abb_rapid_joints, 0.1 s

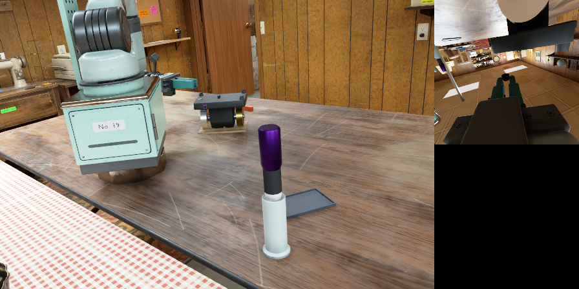R joints -90 63 1 114 -61 89 -3, 187 262 179, 88 -47 -6, 47 88 -1, 14. Camera 243 -975 408, 0 94 -35, 99 -4 -10
MoveAbsJ [-90.4,62.8,1.0,114.0,-60.7,88.8,-2.9], vmax, fine, tool0;
g_MoveTo 14.1;

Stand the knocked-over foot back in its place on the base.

MoveAbsJ [-91.7,69.3,0.1,110.7,-60.9,89.7,-0.3], vmax, fine, tool0;
g_MoveTo 10.0;
